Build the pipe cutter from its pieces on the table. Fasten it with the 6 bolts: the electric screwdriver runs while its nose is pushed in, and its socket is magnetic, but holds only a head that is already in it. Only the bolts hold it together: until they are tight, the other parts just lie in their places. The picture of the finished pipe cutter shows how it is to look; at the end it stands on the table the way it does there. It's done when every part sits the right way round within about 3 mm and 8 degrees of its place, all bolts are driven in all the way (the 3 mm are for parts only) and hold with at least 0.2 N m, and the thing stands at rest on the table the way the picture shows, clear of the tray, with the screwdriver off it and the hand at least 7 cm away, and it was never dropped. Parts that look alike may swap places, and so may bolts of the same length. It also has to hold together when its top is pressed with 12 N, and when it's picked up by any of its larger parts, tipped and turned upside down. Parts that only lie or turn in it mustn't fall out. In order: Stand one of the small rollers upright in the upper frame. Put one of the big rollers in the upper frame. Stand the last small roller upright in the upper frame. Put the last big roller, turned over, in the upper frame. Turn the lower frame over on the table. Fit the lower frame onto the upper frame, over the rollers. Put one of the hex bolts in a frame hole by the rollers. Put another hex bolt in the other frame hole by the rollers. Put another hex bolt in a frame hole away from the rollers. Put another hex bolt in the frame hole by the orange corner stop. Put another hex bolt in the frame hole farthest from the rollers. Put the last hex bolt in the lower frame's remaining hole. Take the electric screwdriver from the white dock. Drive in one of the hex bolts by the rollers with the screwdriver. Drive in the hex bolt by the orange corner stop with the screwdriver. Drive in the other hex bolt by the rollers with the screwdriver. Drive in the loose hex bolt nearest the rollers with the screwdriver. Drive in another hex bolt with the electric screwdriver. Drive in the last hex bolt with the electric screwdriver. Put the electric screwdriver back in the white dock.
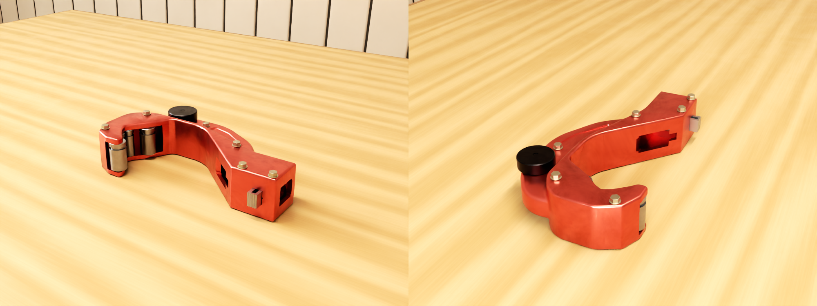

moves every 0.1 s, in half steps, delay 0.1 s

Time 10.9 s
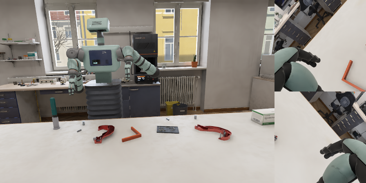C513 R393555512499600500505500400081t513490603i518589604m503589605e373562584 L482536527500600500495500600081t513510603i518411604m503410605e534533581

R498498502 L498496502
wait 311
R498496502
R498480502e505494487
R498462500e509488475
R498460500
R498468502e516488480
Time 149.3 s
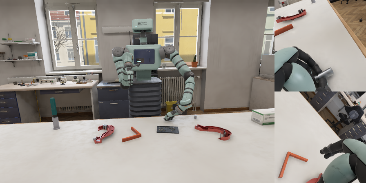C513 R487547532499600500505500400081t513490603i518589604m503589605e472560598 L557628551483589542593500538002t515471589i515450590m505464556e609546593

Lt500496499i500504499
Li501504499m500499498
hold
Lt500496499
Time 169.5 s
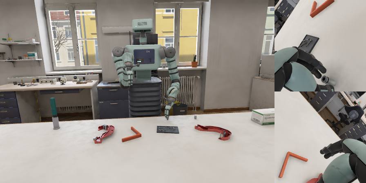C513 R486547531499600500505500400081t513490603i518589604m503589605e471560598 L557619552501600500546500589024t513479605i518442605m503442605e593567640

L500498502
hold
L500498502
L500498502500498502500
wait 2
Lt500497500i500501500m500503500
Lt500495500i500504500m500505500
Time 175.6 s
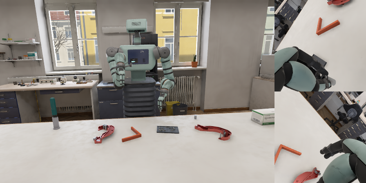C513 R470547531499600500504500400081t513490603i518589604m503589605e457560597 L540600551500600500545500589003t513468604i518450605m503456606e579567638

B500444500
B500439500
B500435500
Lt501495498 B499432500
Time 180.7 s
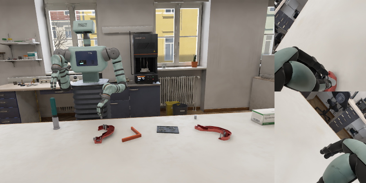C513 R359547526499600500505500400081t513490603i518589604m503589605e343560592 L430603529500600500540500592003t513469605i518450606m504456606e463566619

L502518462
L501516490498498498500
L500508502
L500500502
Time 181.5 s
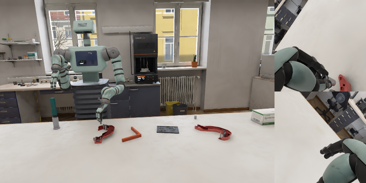C513 R359547526499600500505500400081t513490603i518589604m503589605e344560592 L431608519500600500536500593003t513469605i518450606m504456606e461565610

L498496504
hold
hold
hold
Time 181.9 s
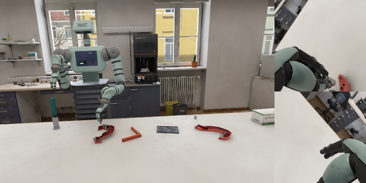C513 R359547526499600500505500400081t513490603i518589604m503589605e344560592 L431608519500600500536500593003t513469605i518450606m504456606e461565610

hold
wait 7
L502500500
L506506499
L506514501
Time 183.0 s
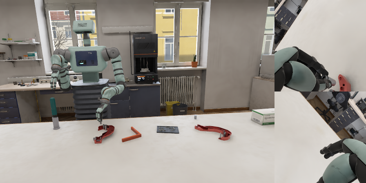C513 R359547526499600500505500400081t513490603i518589604m503589605e344560592 L431609519500600500536500593003t513469605i518450606m504456606e462565610

L502522502
L500524502
L498520502
L498516502
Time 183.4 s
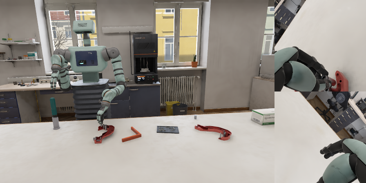C513 R359547526499600500505500400081t513490603i518589604m503589605e344560592 L432613519501600500536500593003t513469605i518450606m504456606e462565610

L500510500
L500504500
hold
hold
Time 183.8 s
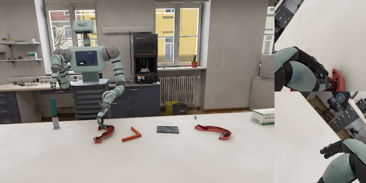C513 R359547526499600500505500400081t513490603i518589604m503589605e344560592 L432617519500600500536500593003t513469605i518450606m504456606e462564609

hold
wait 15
L500498504498500502500
L502502504498500504500
L502502504498500504500
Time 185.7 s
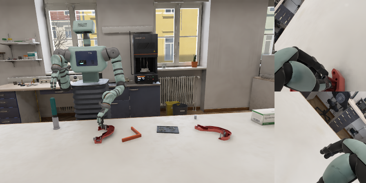C513 R359547526499600500505500400081t513490603i518589604m503589605e344560592 L432617519500600499536501593003t513469605i518450606m504456606e462565610

L500500504
L500500502
L500502502
hold
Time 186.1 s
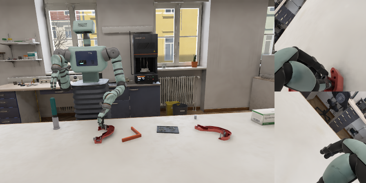C513 R359547526499600500505500400081t513490603i518589604m503589605e344560592 L432618519498600499536502593003t513469605i518450606m504456606e462565610

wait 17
Lt501495499i500504499
Lt500498500i500502500
Lt500501500i500499500
Lm500499500
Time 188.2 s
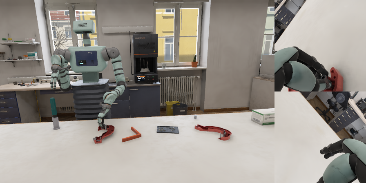C513 R359547526499600500505500400081t513490603i518589604m503589605e344560592 L432618519498600499536502593004t513469605i518450606m504456606e462565610

Lt500502500i500498500m500497500
Lt500502500i500498500m500496500
Lt500505500i500495500m500494500
Lt500505500i500494500m500491500
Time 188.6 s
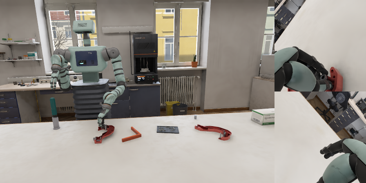C513 R359547526499600500505500400081t513490603i518589604m503589605e344560592 L432618519498600499536502593008t513471605i518448606m504454605e462565610

Li500497500
Lt500503500i500500499
hold
Lt500503500
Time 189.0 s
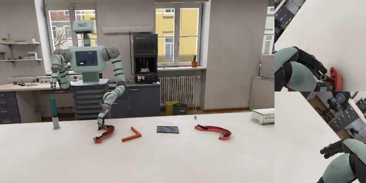C513 R359547526499600500505500400081t513490603i518589604m503589605e344560592 L432618519498600499536502593017t513474605i518444606m504445605e462565610

hold
Lt500503500
L500496502t500504500
hold
L500494502t500501500
L500486502t500499500
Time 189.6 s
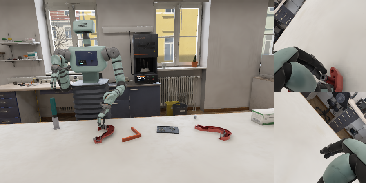C513 R359547526499600500505500400081t513490603i518589604m503589605e344560592 L432618519498600499536502593021t513478604i518445605m504445606e462565610

L502478500t500501500i500498501m500497500
L516472498
L534468496i500498500
L540474495
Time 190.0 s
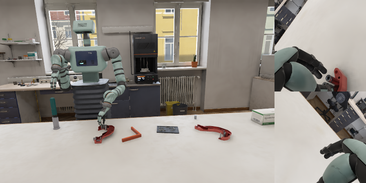C513 R359547526499600500505500400081t513490603i518589604m503589605e344560592 L434614519498600499536502593023t513478604i518443606m504443606e464564611

L536484496
L522490497
hold
hold
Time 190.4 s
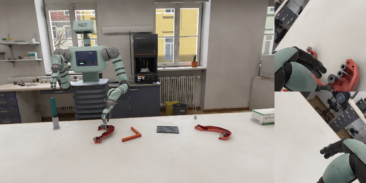C513 R359547526499600500505500400081t513490603i518589604m503589605e344560592 L441611518498600499536502593025t513479604i518443605m504442606e469563610

hold
hold
hold
hold
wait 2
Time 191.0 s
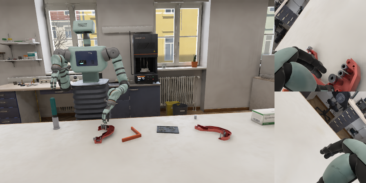C513 R359547526499600500505500400081t513490603i518589604m503589605e344560592 L441611518498600499536502593025t513479604i518443605m504442606e469563610

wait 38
B500505500
B500512500
B500521500
B500529500
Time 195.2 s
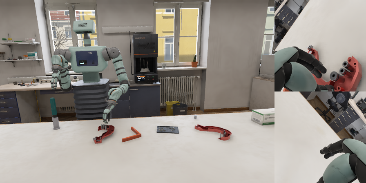C513 R361547526500600500505500400081t513490603i518589604m503589605e346560593 L444610518498600499536502593025t513479604i518443605m504442606e471563610

B500536500
B500543500
B500550500
B500555500
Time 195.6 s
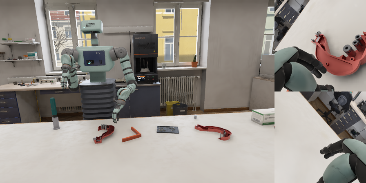C513 R379547527500600500505500400081t513490603i518589604m503589605e361560593 L462611519498600499536502593025t513479604i518443605m504442606e487563611

B500559501
B500564501
B500568500
B500569500
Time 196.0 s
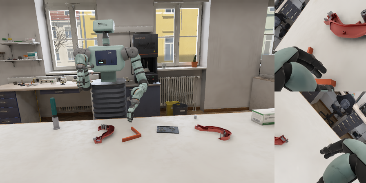C513 R406547528500600500505500400081t513490603i518589604m503589605e387560594 L489611520498600499536502593025t513479604i518443605m504442606e512563612

B500570500
B500570500
B500569500
B500567501
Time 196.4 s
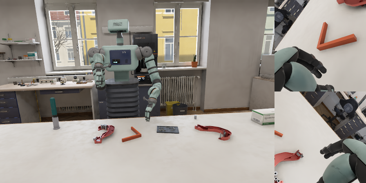C513 R437547529499600500505500400081t513490603i518589604m503589605e418560596 L520611522498600499536502593025t513479604i518443605m504442606e543563614

B500564501
B500560500
B500555500
B500550500
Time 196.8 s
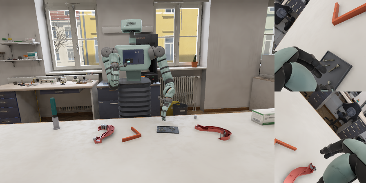C513 R465547531499600500505500400081t513490603i518589604m503589605e446560597 L548611523498600499536502593025t513479604i518443605m504442606e571563615

B500543500
B500536500
B500528500
B500521500
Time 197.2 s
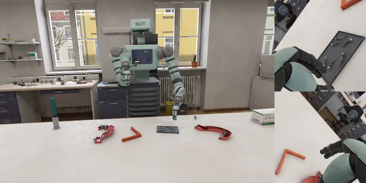C513 R483547532499600500505500400081t513490603i518589604m503589605e465560598 L566611524498600499536502593025t513479604i518443605m504442606e591563616

B500513500
hold
hold
hold
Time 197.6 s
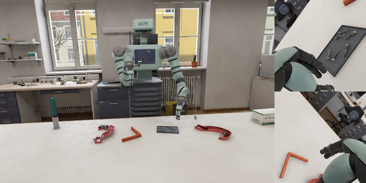C513 R488547532499600500505500400081t513490603i518589604m503589605e472560598 L570611524498600499536502593025t513479604i518443605m504442606e597563617

hold
hold
hold
hold
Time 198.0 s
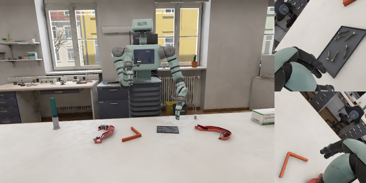C513 R487547532499600500505500400081t513490603i518589604m503589605e472560598 L570611524498600499536502593025t513479604i518443605m504442606e597563617

hold
hold
hold
hold
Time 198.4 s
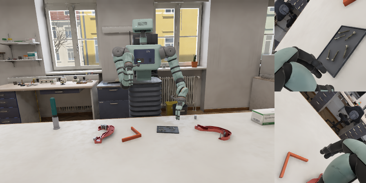C513 R487547532499600500505500400081t513490603i518589604m503589605e472560598 L570611524498600499536502593025t513479604i518443605m504442606e597563617

hold
hold
hold
hold
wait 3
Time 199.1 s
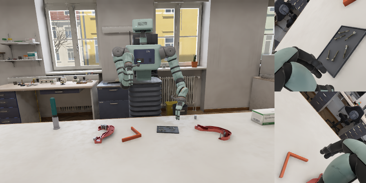C513 R487547532499600500505500400081t513490603i518589604m503589605e472560598 L570611524498600499536502593025t513479604i518443605m504442606e597563617

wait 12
L500492504t500503500i500497500m500497500
L507478507500498500500
L522470518500494500500
L552482536500488498500
L578498554500484498500
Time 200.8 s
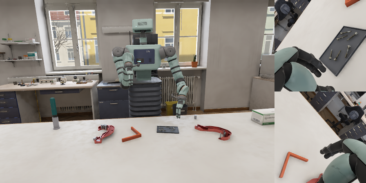C513 R487547532499600500505500400081t513490603i518589604m503589605e472560598 L572607526498600499534502594030t512481604i518440605m504439606e598563619

L589504558502480500500
L591504556502480500500
L589502556500480498500
L587500557500480498500
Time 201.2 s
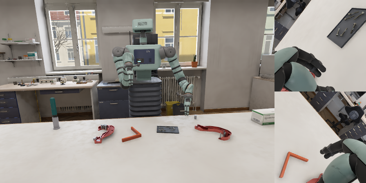C513 R487547532499600500505500400081t513490603i518589604m503589605e472560598 L591608538499600499521501598030t512482604i518440605m504439606e606562633

L587502555502480498500e520488556
L585506555502480498500
L578506554502482498500
L570504549502484498500
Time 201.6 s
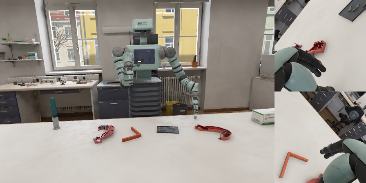C513 R487547532499600500505500400081t513490603i518589604m503589605e472560598 L610609550500600499505501600030t512482604i518440605m504439606e612559646

L550500533500486500500
L528498519500492500500
L511496509
hold
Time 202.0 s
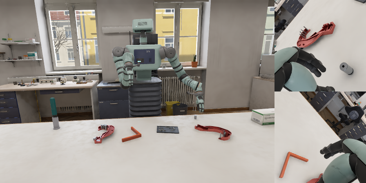C513 R487547532499600500505500400081t513490603i518589604m503589605e472560598 L622610557500600500496500600030t512482604i518440605m504439606e614557652

hold
hold
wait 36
L496498500
L477504494500498498500
